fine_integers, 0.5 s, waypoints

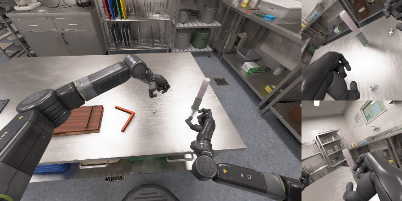R 416 -222 151, 93 26 -25, 34 -84 42, 19, tips 17 24 106, 17 71 107, 6 43 74, -10 40 66, -21 39 59. L 535 -77 155, 2 -1 -100, -43 90 -2, 17, tips 17 -25 106, 17 -70 108, 6 -44 74, -10 -40 66, -21 -39 59. Base. Camera 100 -7 602, 67 -4 -74, -6 -100 0
41573,-22249,15116,22507,8434,18460,1854,1656,2351,10618,1680,7065,10745,632,4346,7433,-1009,4002,6573,-2144,3889,5911,53542,-7704,15519,-6897,30474,-233,1704,1683,-2460,10628,1712,-6952,10776,648,-4376,7404,-961,-4034,6561,-2099,-3909,5928,0,0,0

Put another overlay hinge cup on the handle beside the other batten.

41584,-22249,15112,22495,8439,18458,1867,1658,2343,10619,1648,7047,10734,634,4355,7377,-961,3998,6513,-2134,3884,5909,53450,-6373,1689,-7635,30449,83,1729,1686,-2444,10677,1724,-6894,10769,647,-4377,7415,-964,-4033,6572,-2088,-3946,5886,-1,14,1
